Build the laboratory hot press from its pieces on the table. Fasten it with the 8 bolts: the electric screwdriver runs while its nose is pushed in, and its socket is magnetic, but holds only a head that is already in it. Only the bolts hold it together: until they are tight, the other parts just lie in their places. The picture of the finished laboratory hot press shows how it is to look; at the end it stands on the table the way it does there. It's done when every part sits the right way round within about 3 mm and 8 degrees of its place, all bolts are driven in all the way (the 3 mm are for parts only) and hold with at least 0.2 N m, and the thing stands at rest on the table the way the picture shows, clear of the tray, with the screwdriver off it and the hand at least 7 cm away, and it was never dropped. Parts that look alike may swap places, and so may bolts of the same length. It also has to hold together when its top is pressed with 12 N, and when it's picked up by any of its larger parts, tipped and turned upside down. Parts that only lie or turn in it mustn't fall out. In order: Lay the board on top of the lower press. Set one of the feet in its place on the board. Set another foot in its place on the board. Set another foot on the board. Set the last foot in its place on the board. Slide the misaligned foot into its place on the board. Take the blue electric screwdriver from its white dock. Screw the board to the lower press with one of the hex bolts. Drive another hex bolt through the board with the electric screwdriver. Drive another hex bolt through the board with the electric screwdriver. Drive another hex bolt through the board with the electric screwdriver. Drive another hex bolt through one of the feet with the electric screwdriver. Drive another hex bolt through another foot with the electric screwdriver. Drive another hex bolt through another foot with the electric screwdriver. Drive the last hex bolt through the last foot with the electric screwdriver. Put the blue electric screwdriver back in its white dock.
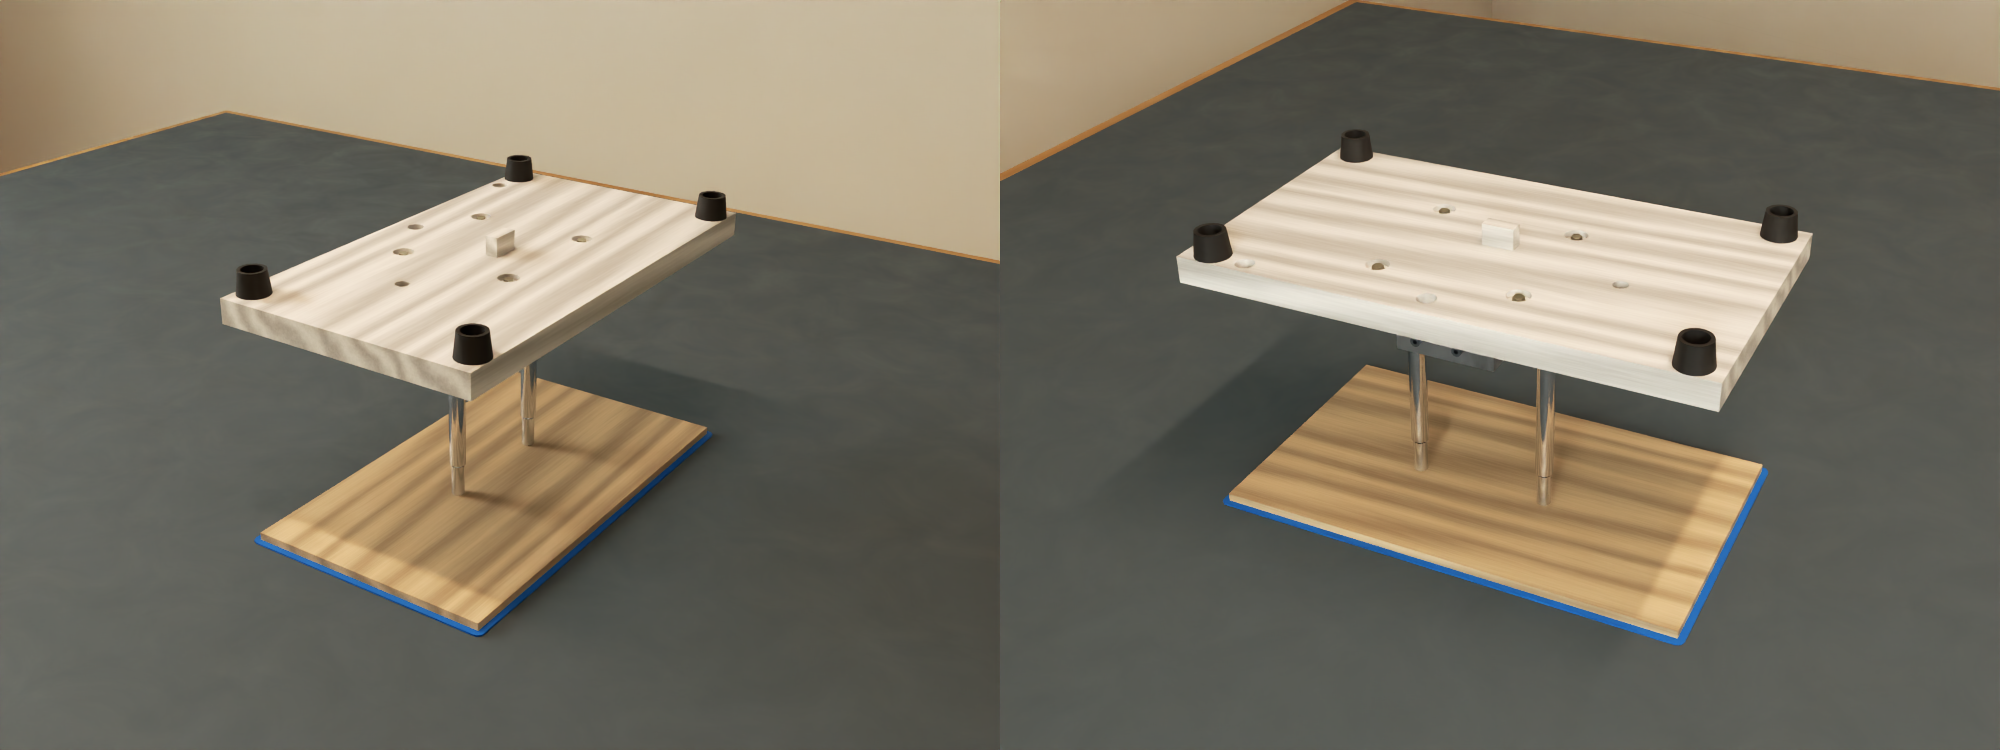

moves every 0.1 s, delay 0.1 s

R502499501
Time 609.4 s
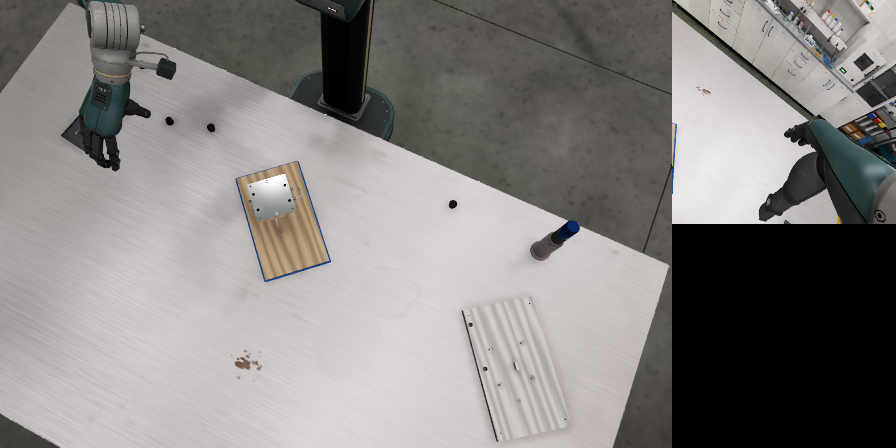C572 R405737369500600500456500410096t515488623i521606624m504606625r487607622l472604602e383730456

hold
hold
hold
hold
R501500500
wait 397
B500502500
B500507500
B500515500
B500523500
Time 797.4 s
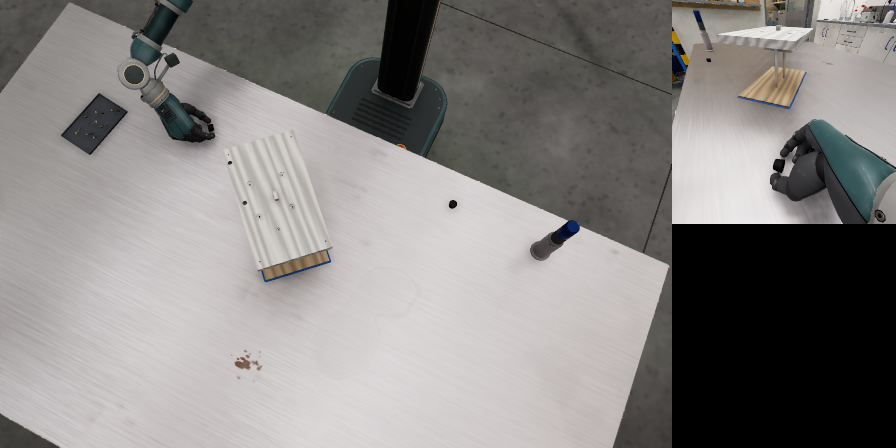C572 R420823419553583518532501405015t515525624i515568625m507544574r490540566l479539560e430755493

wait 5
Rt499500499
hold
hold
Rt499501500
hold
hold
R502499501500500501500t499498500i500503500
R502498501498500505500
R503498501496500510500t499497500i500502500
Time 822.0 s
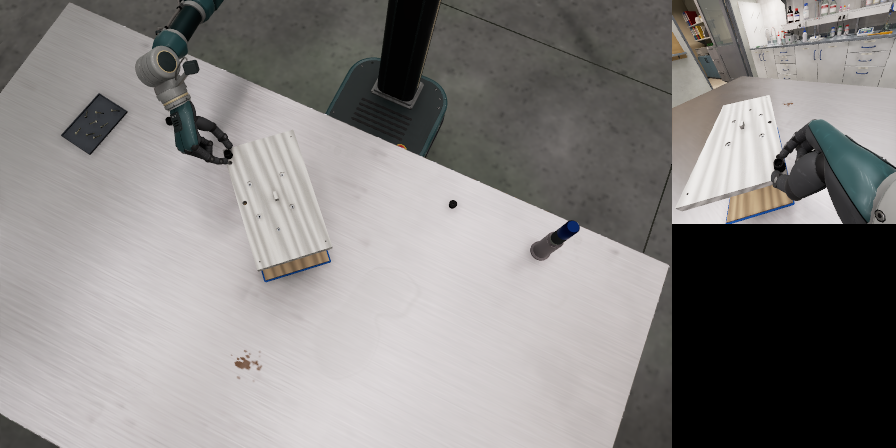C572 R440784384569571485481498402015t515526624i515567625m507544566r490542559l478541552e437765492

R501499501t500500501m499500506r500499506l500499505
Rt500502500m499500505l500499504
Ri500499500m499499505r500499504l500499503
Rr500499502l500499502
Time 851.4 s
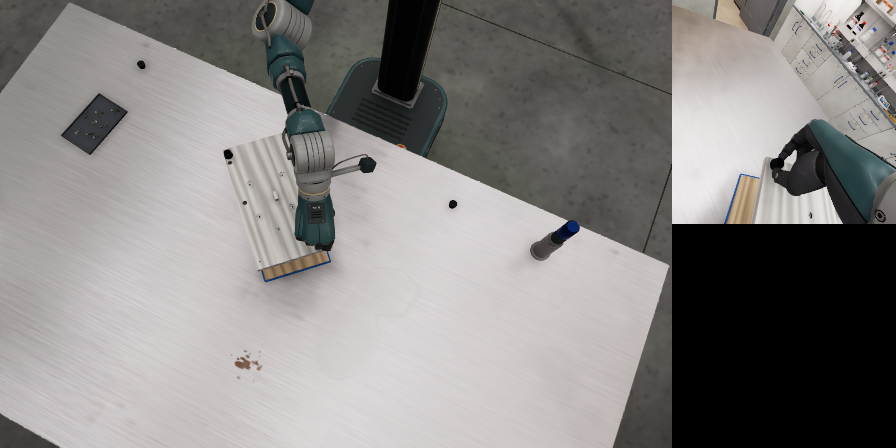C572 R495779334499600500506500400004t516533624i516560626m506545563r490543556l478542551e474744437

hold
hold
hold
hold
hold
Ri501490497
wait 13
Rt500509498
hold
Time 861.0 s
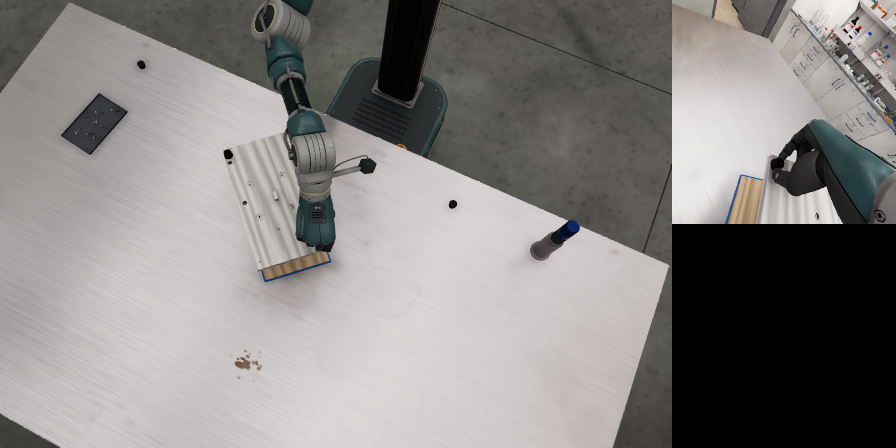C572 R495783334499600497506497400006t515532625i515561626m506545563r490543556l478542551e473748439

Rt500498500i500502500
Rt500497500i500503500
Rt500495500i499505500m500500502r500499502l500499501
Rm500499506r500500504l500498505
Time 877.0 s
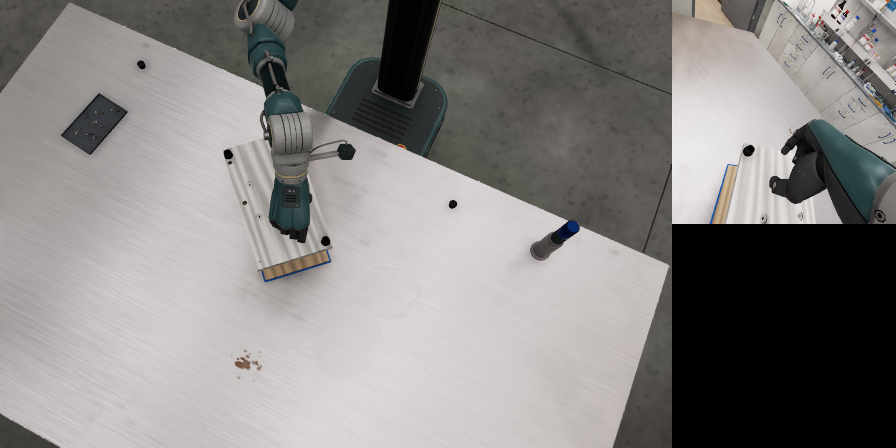C572 R480771340503600500491500400021t515521624i515572625m507543574r490541566l479539560e461745444

R456499526503512497500e474502520
R457498528504512497500
R458498529504512498500
R459500531503512499500
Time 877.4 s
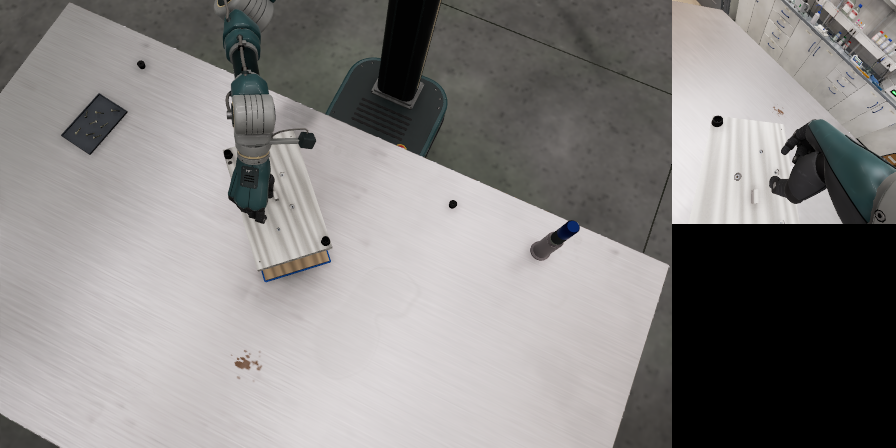C572 R461771351508600504474506404021t515521624i515572625m507543574r490541566l479539560e450746453

R459500532503512499500
R460502533503512499500
R462502534504511500500
R463505535504511500500e480501527
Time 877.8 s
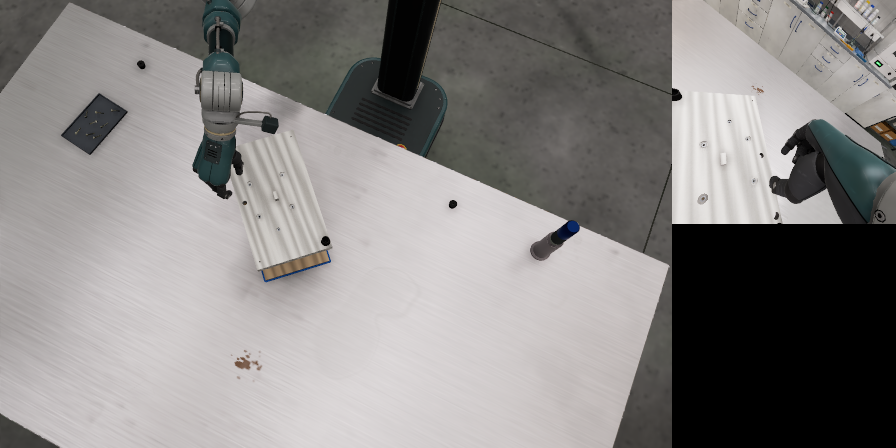C572 R444771365511599506458510410021t515521624i515572625m507543574r490541566l479539560e441748464

R464507535503511500500
R466512536503511500500
R469516535503510501500
R470521535503509501500
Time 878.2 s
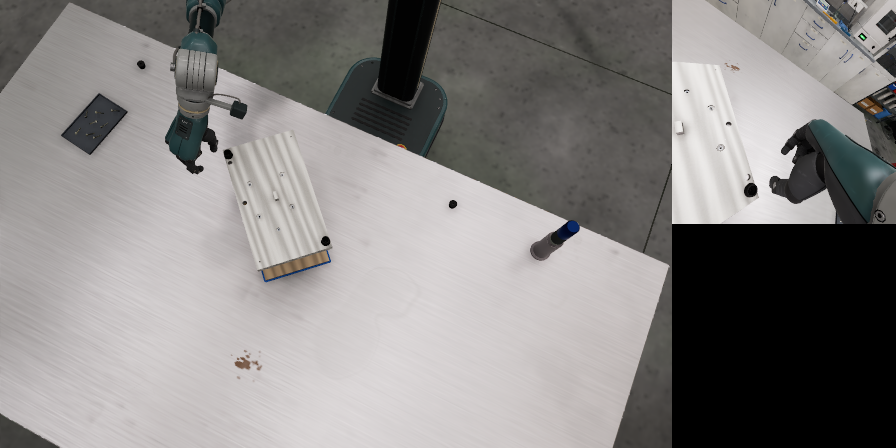C572 R429775380512599508444513418021t515521624i515572625m507543574r490541566l479539560e434750477

R470524534503509501500
R471524535503509502500
R472523535502509502500
R474524536502508502500
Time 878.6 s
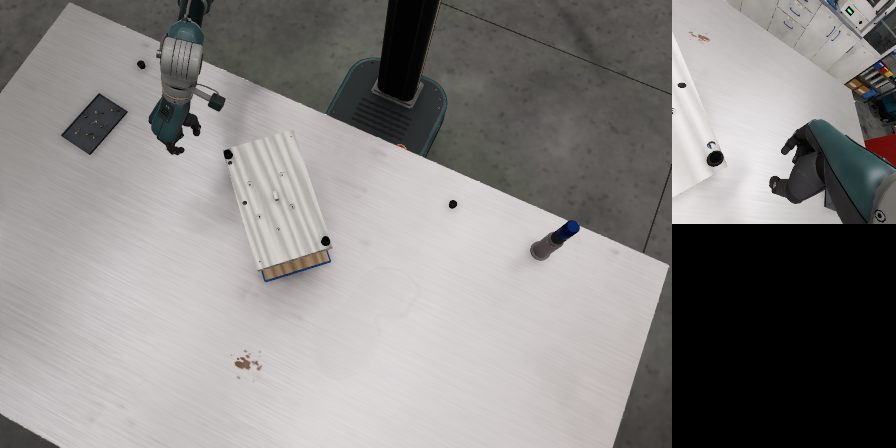C572 R416785394511599511433515427021t515521624i515572625m507543574r490541566l479539560e430753491

R474525536503508502500e493501531
R475524537503508503500
R475522539503509503500
R476521541502509503500
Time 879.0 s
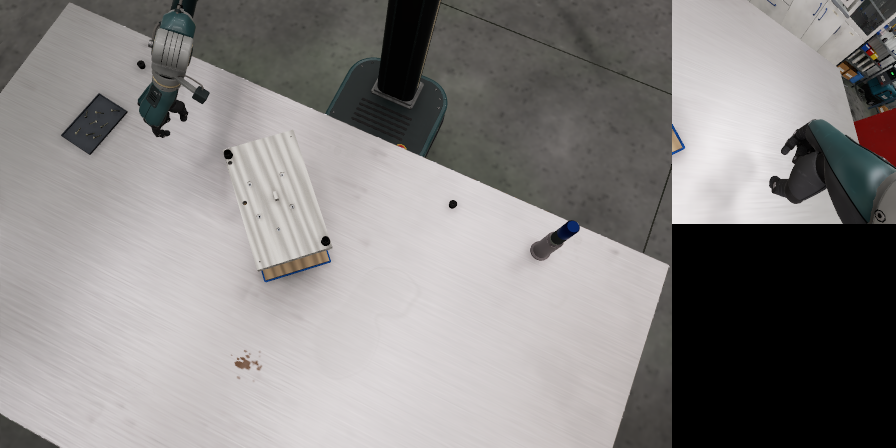C572 R405796410509599513425515436021t515521624i515572625m507543574r490541566l479539560e428753504

R476521541502508504500
R477520542503508504500
R477518542503508504500
R478515543503508504500
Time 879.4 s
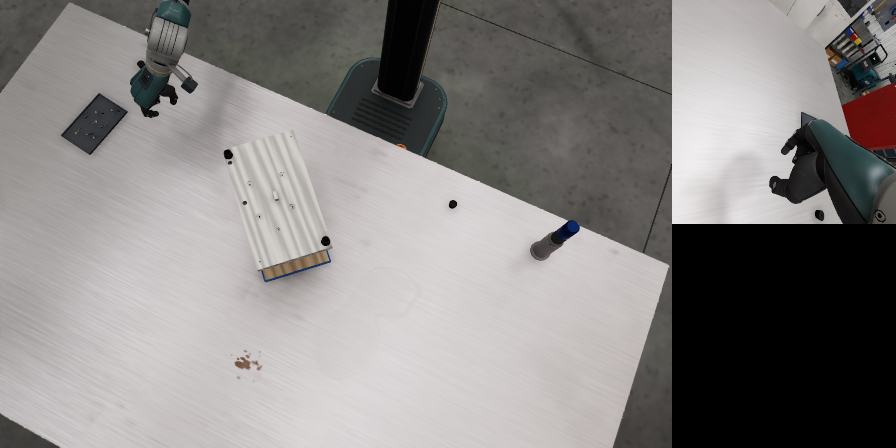C572 R395804427506599515417513446021t515521624i515572625m507543574r490541566l479539560e427752517

R478514544503508505500
R478513544503508505500
R479511544503508506500
R479509544503507506500
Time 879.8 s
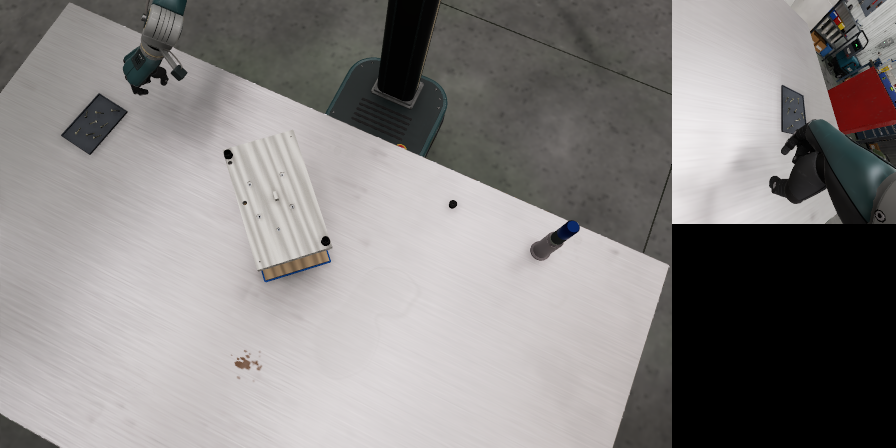C572 R385811445501598519410510457021t515521624i515572625m507543574r490541566l479539560e426746529

R481508543503507506500e499480521
R484506538503506506500
R488503531503505506500
R492502523502503504500
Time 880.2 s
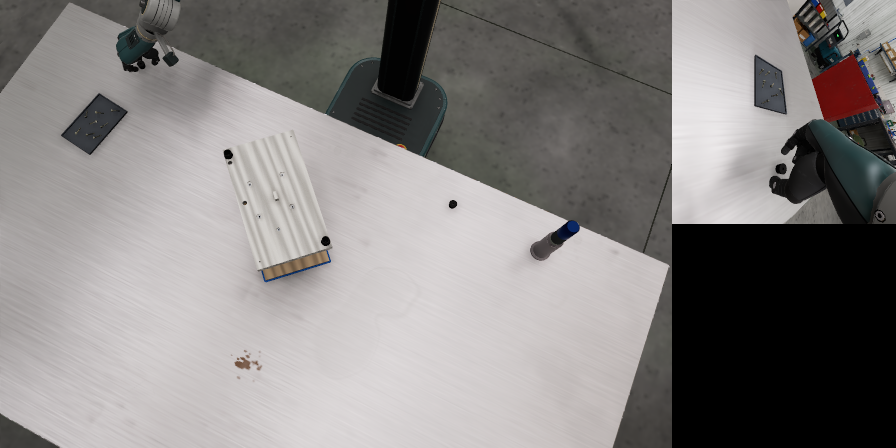C572 R377814462495597523406503466021t515521624i515572625m507543574r490541566l479539560e426739537

R494500517501502503500
R498500510
hold
hold
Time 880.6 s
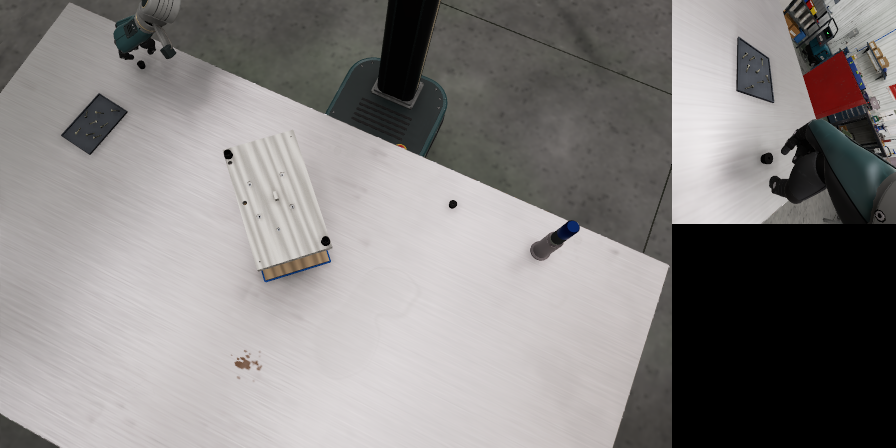C572 R374814468492597525405500468021t515521624i515572625m507543574r490541566l479539560e426736539

R501499500
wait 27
R501500500501501501500
R501501499505501502500
R501502497509500503500
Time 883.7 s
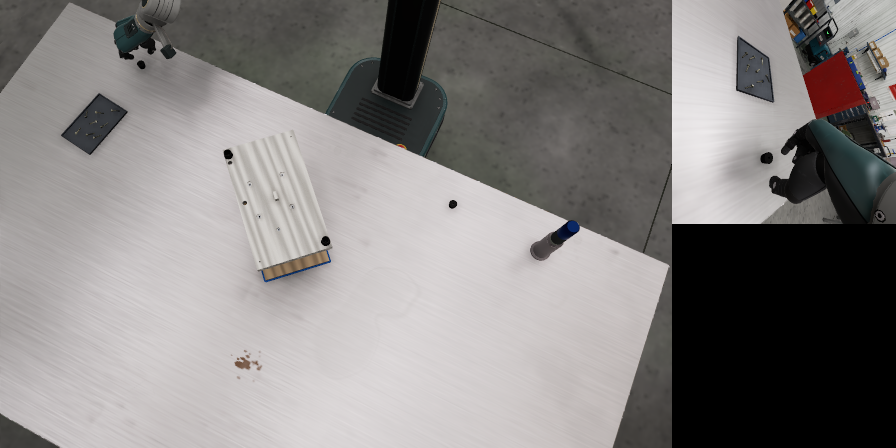C572 R374814468492596526405500469021t515521624i515572625m507543574r490541566l479539560e426738538

R500503496513500504500
R500504495516500506500
R500506494520500508500
R500507494521500508500
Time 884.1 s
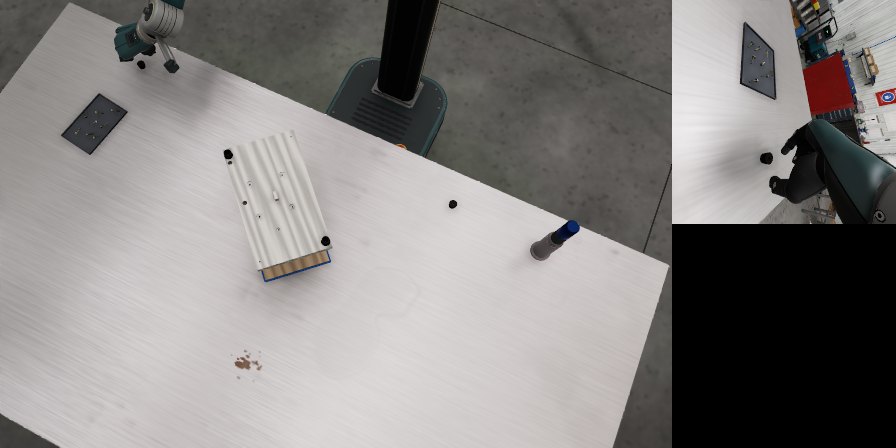C572 R373816467486588544405500469021t515521624i515572625m507543574r490541566l479539560e427748528

R500507495521500507500
R499506496519500507500
R500505496515500506500
R500505498511500505500
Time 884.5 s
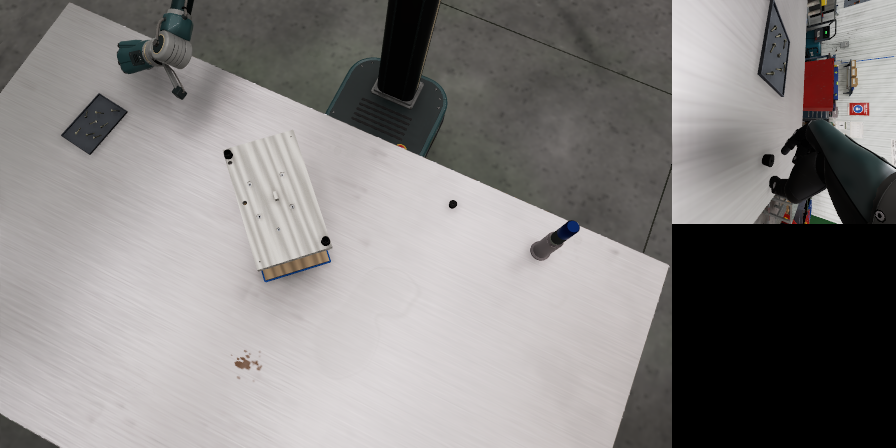C572 R372818466478570568405500469021t515521624i515572625m507543574r490541566l479539560e429757516

R501507499507500503500
R501509500
R501509501
R500507501t500504500i500497500
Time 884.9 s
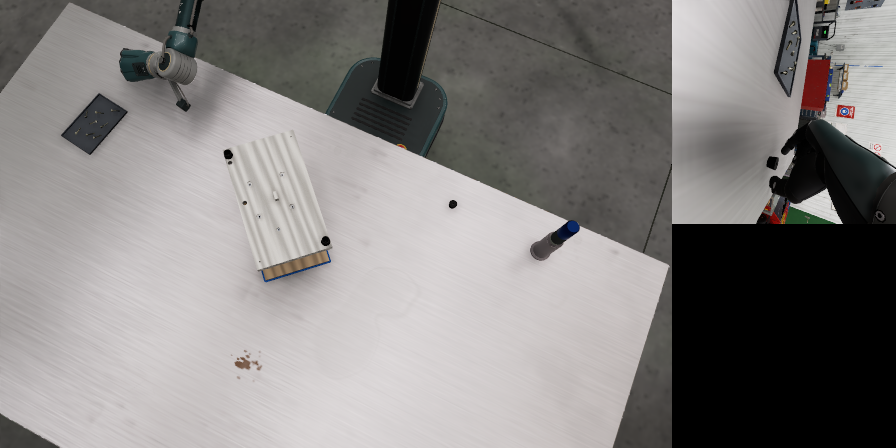C572 R372821465476564573405500469021t515521624i515572625m507543574r490541566l479539560e431759512

R501504501t500505500i500496500
Rt500505500
Rt500505500i500496500
Rt500504500i500496500
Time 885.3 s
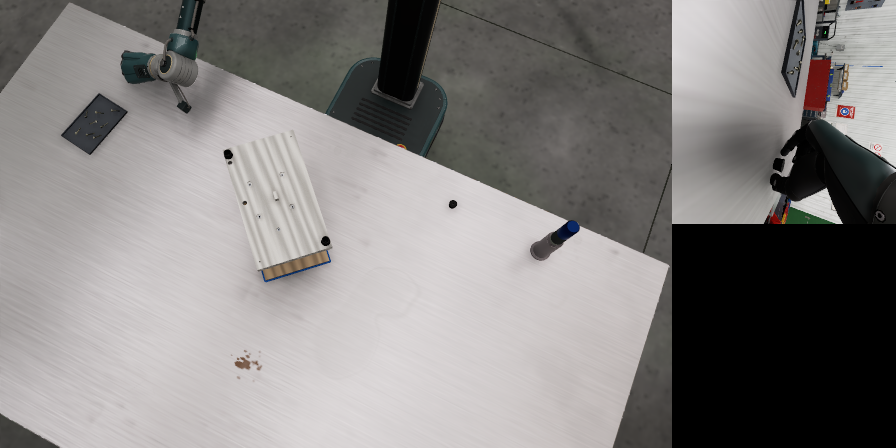C572 R372823466476564573405500469015t515526624i515569625m507543574r490541566l479539560e431760512

Rt500504500i500496500
Rt500504500i500496500
Rt500504500i500496500
Rt500505500i500496500
